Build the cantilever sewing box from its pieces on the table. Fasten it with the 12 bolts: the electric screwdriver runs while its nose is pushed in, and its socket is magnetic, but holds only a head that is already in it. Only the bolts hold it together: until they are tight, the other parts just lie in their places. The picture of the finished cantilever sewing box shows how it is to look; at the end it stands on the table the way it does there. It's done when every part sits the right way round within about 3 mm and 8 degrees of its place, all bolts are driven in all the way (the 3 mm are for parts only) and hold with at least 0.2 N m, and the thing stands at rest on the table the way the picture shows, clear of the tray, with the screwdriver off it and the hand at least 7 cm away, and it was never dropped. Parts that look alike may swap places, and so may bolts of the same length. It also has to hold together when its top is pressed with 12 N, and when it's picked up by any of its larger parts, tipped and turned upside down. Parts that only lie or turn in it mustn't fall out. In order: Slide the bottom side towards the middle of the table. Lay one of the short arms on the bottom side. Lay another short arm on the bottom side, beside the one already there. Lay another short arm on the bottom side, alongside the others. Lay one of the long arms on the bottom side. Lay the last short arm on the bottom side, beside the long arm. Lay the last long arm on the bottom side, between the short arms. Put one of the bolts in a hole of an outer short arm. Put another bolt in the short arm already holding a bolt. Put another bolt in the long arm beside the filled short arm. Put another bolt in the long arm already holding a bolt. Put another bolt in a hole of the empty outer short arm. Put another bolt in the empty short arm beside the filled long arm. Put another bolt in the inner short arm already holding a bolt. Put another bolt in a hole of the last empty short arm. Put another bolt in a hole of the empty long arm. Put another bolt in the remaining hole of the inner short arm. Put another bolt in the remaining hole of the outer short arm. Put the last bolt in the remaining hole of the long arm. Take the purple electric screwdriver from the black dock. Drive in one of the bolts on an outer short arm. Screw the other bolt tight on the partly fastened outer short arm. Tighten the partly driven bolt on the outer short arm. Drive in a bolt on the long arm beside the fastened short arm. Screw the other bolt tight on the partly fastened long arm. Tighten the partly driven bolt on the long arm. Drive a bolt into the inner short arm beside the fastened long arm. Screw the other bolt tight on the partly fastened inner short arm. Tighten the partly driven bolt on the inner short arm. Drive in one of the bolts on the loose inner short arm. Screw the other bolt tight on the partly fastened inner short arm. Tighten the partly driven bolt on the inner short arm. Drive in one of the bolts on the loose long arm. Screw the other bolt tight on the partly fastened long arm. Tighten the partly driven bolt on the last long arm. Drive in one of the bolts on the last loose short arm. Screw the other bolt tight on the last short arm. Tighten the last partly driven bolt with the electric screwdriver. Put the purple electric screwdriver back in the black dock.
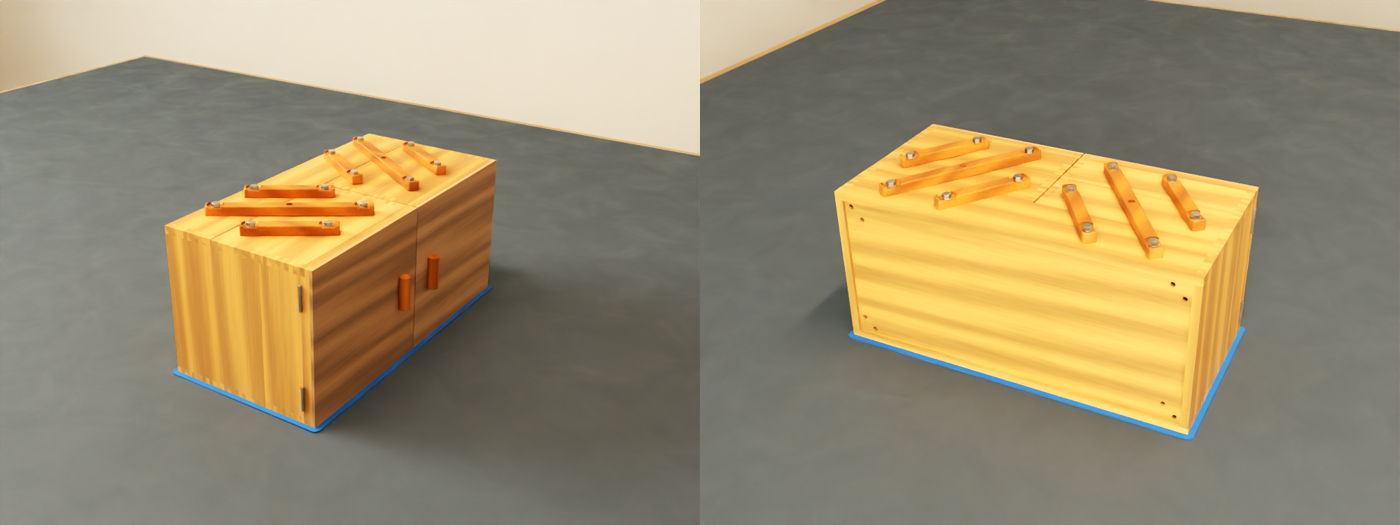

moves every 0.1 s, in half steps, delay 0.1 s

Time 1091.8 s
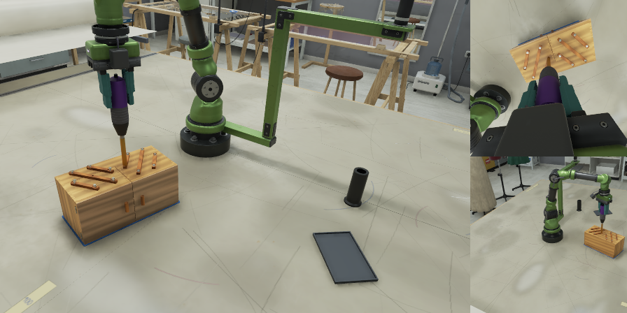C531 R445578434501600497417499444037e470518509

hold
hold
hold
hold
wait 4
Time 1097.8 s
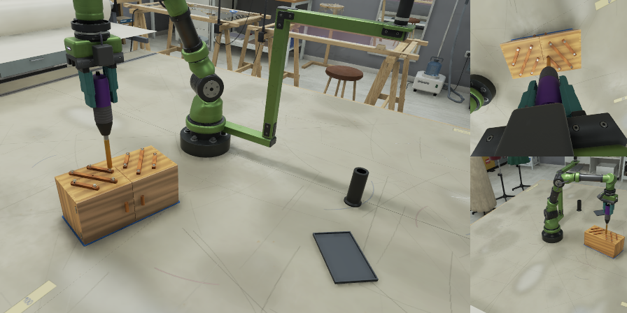C531 R438575428501600498431499428037e461522503

R500500500500462500500
R500500502500462500500
R502500502500466500500
R502500500500474500500
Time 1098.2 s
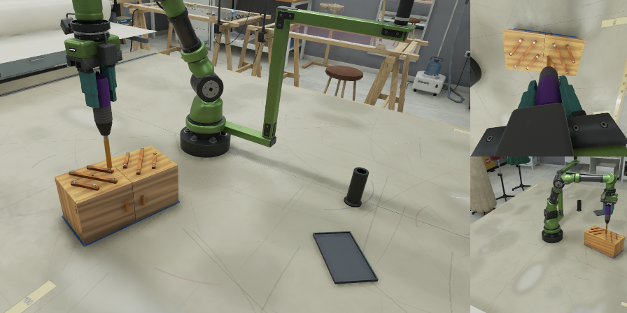C531 R438575428502600498455499411037e459523503

R502500500502492500500
R500500500500516500500
R498500500500534498500
R498500498500540498500
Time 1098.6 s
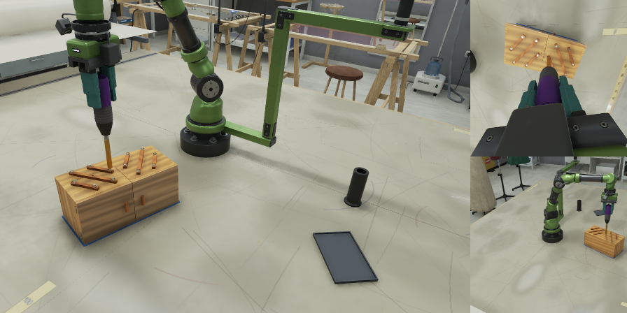C531 R438575428501600499460499408037e459523503

R500500498500540500500
R500500498500538502500
R498500498500538500500
R498500498500538500500
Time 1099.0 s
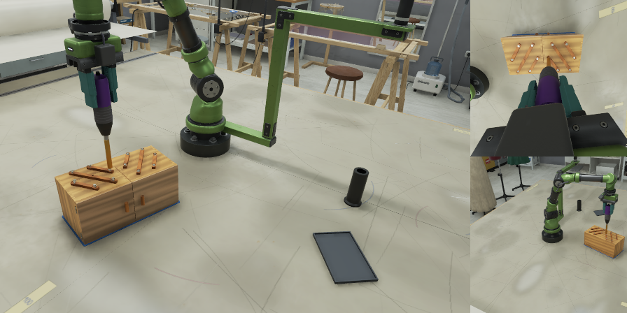C531 R438575428501600498435500424037e460522503

R500502498500538500500
R498500498500534500500
R498500498500522500500
R500502498500504500500
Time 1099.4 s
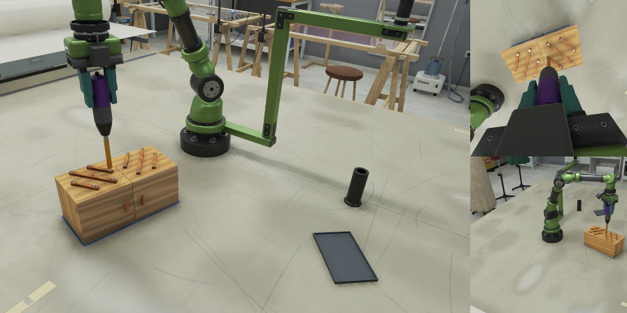C531 R437575427501600498417500444037e461522502

R500502498500494502500
hold
hold
hold
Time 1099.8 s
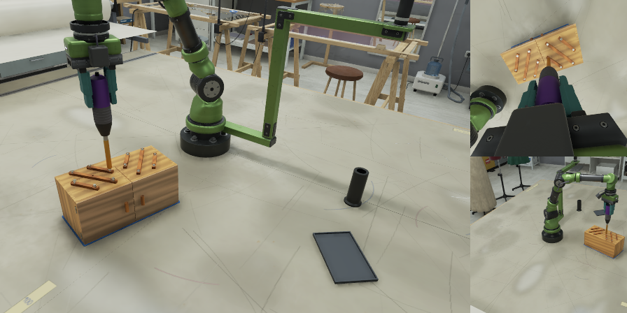C531 R438575427501600499417500445037e460522502

hold
hold
hold
hold
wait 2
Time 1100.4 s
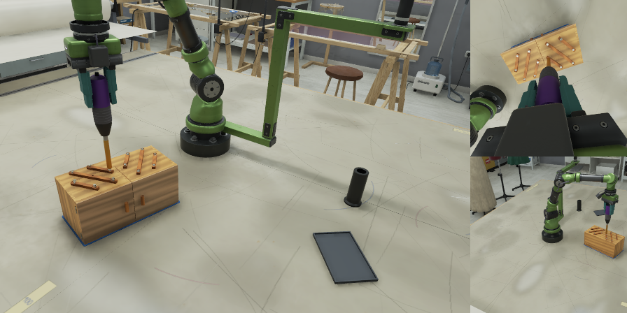C531 R438575427501600499417500445037e460522502

hold
R498498500
R498494502
R500492502
R502492500
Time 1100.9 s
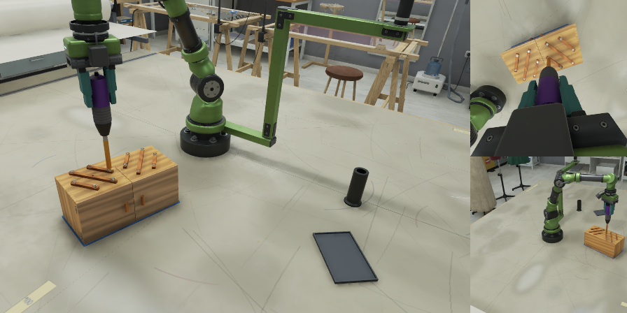C531 R437575427501600498417500445037e460522502

R502490498
R502490498
R504490494
R506492492
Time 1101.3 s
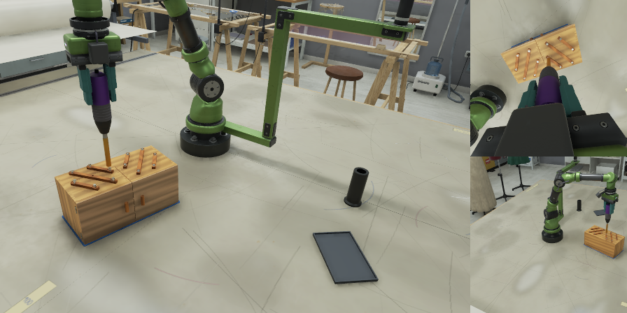C531 R438574427501600498417500444037e461522502

R506492492
R504494494
hold
hold
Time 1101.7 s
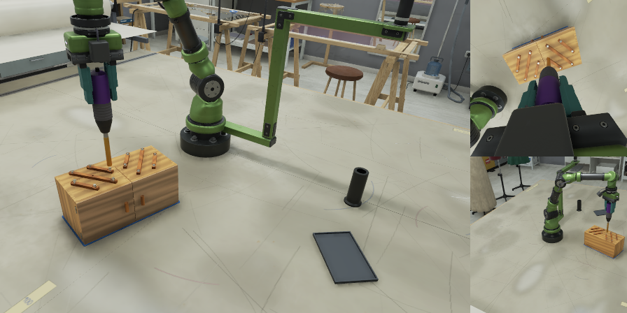C531 R439573425501600498417500444037e460523500

R500498500
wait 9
R498500504
R497502512
R495504514
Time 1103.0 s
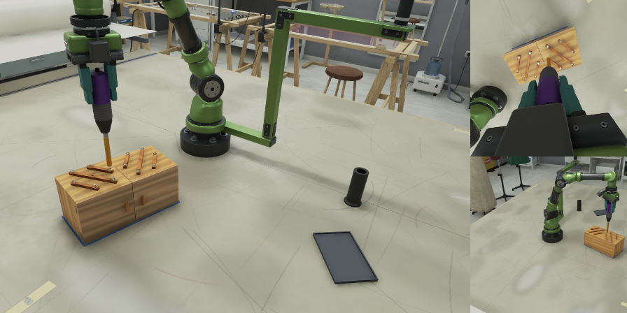C531 R438573426501600498417500445037e460523501

R496506508
R498506502
R500504498
R500502498
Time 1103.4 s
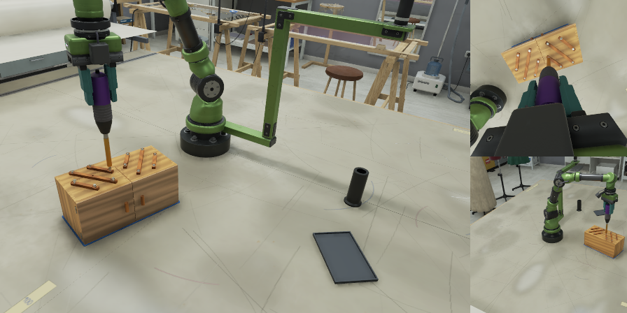C531 R438574428501600498417500445037e461522502

hold
hold
R500498502
R500500502
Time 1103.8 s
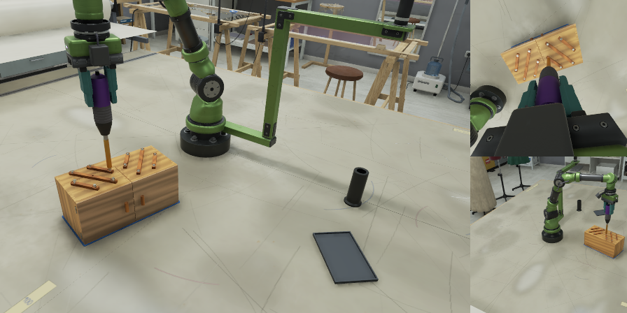C531 R438575427501600498417500444037e461522502

hold
R500500500500492500500
R500500500500478500500
R500500502500466500500
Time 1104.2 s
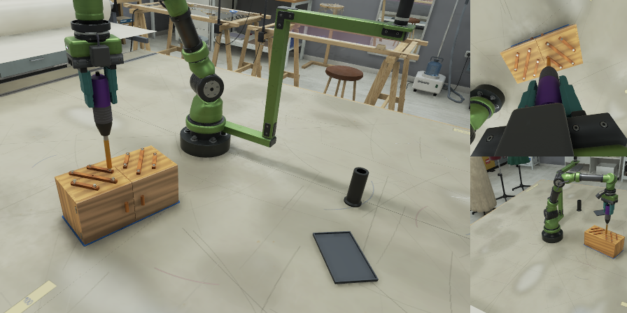C531 R438575427501600498419499441037e461522502

R500500502500462500500
R500500502500462500500e486504503
R500500502500462500500
R500500502500460498500
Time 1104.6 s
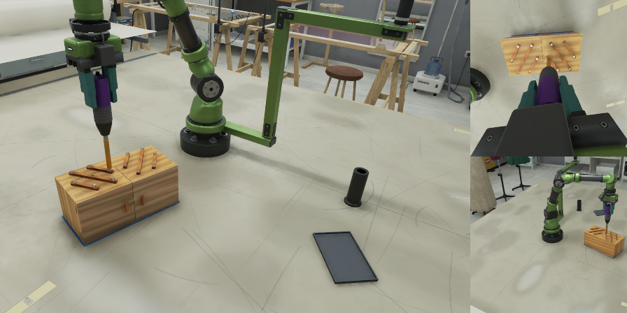C531 R438575428501600498439499421037e460522503

R502500502502460500500
R502500502502466500500
R500500500500472500500
R500500500500490498500
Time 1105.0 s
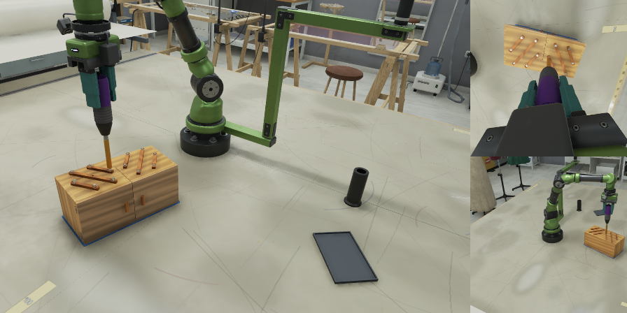C531 R438575428501600499462499408037e458523503

R500500500500514498500
R502500500500532500500
R500498500502540500500
R500498498502540500500
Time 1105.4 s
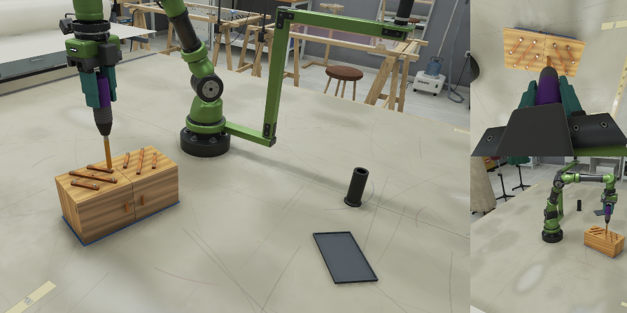C531 R438575428501600498451499413037e459523503

R500498498500538500500
R500498498500538500500
R500498498500540500500
R500498498500538500500
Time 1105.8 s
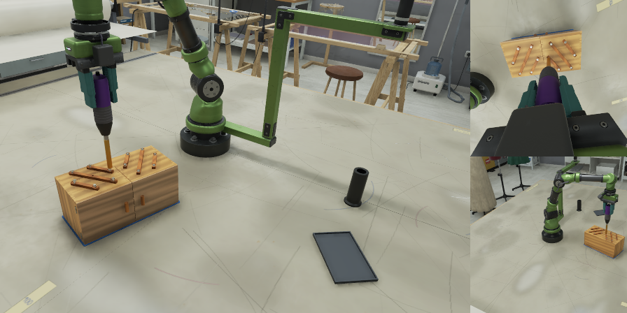C531 R438575428501600499428500430037e460522502

R498498498500534500500
R498500498500524500500
R500500500500506500500
R500500500500494500500
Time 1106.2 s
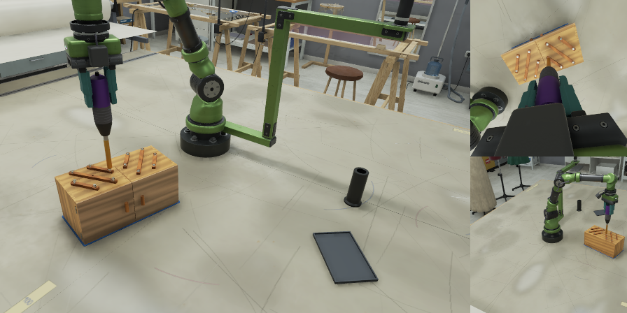C531 R438575427501600498415500447037e461522502

hold
hold
hold
hold
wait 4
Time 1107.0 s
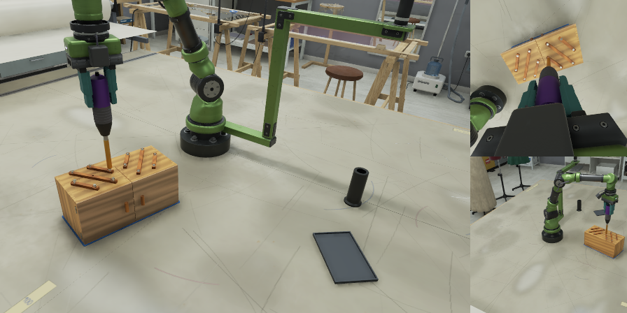C531 R438575427501600498417500445037e460522502

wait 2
R502498502
R502494502
R502492500
R500490500
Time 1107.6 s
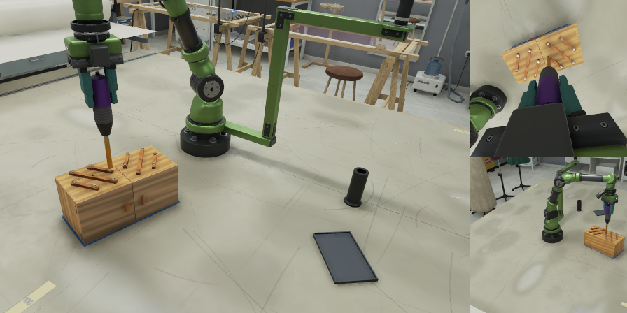C531 R438575427501600498417500445037e461522502

R500490500
R500490498
R502490496
R504492494
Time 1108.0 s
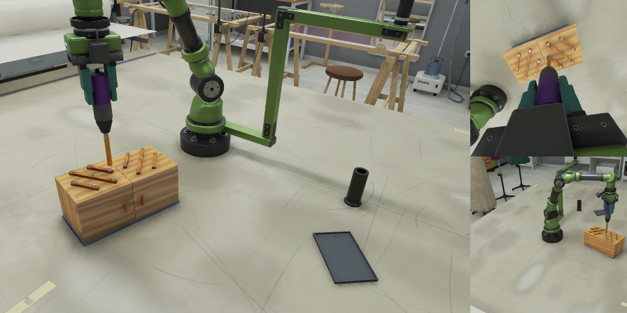C531 R438574427501600498417500444037e461522502

R506494492
R506496492
R504498494
R502498498
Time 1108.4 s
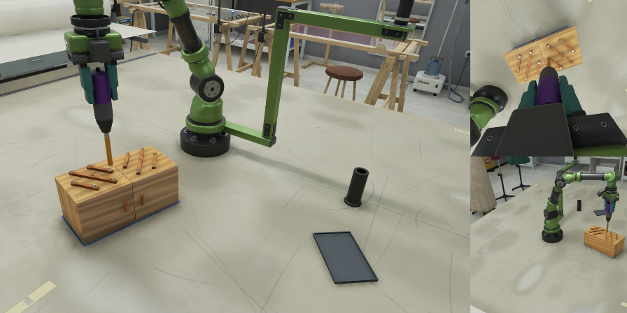C531 R439573426501600498417500445037e460523500

hold
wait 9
R498498502
R492500506
R489504511
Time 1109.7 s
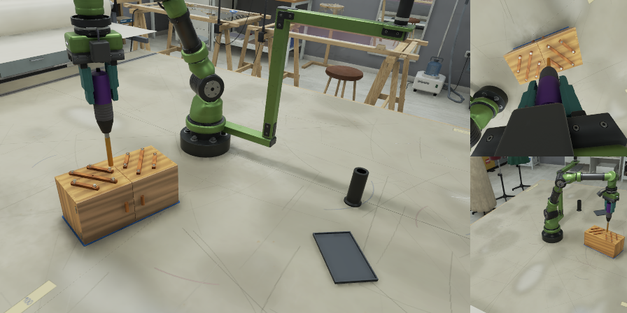C531 R439573426501600498417500445037e460523500

R492506508
R496504502
R498502500
hold
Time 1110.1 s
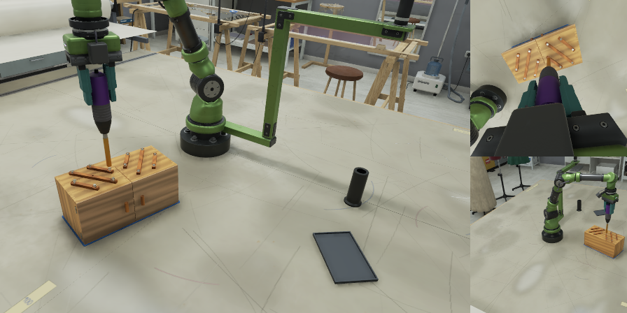C531 R437574427501600498417500445037e460522501

R500502500
hold
R500502500
hold
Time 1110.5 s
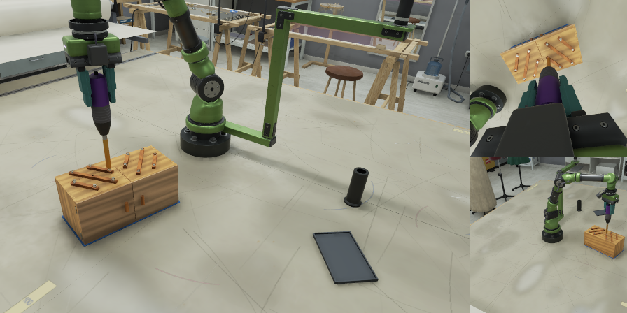C531 R437575427501600498417500445037e460522501

hold
R500500502500494500500
R500500502498480500500
R502500502498468500500
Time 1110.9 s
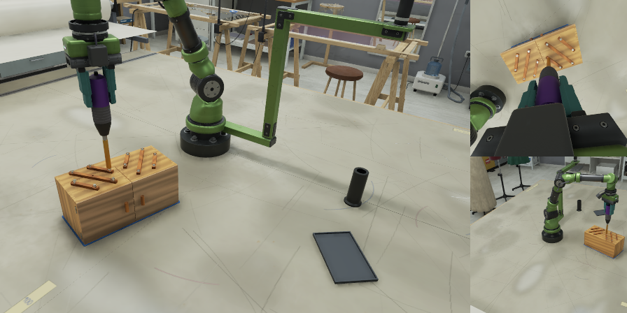C531 R437575427501600498418500443037e460522502

R502500500500464500500
R500500500500462500500
R500500500500460500500e486504501
R500500500500460500500
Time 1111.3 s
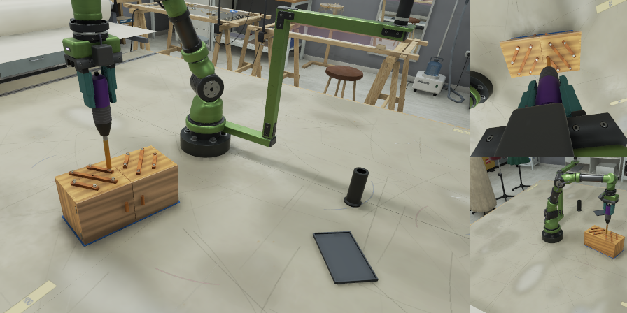C531 R437575427502600498435500424037e460523502

R500500500500462500500
R502500500500464500500
R500500502500472500500
R500500502500486500500
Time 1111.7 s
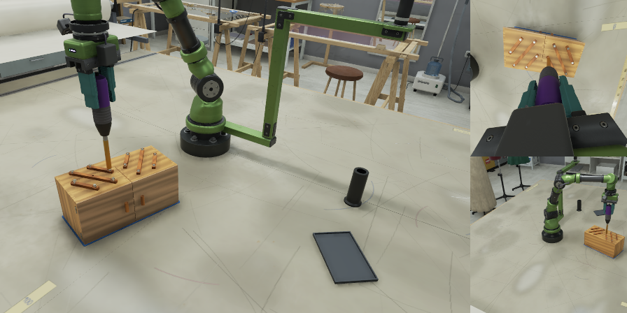C531 R438575427502600499459500409037e458523502

R500500500500510500500
R500500500500528500500
R500500500500538500500
R498500498500540500500
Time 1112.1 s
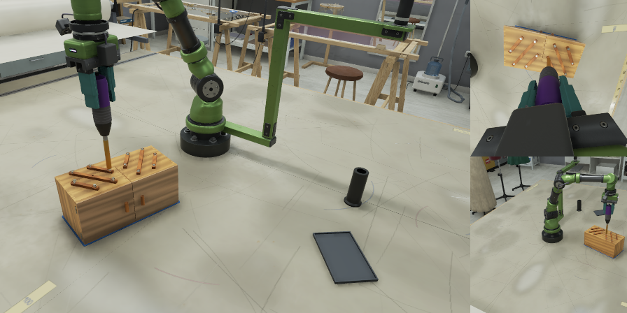C531 R437575427502600498456500410037e458523502

R498500498500540500500
R500500498500538500500
R502500498500538500500
R502500498500538500500
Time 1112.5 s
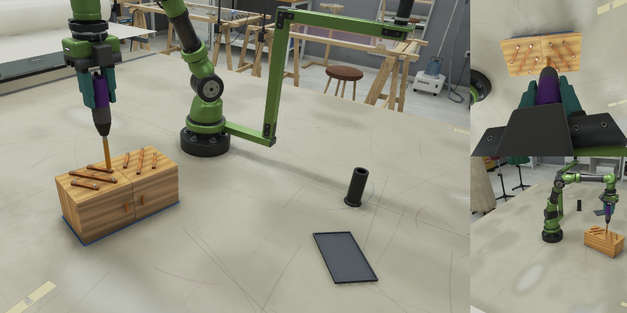C531 R437575427502600498432500427037e459523502

R500500498500536500500
R500498500500526500500
R500498500498508500500
R500498500498496500500
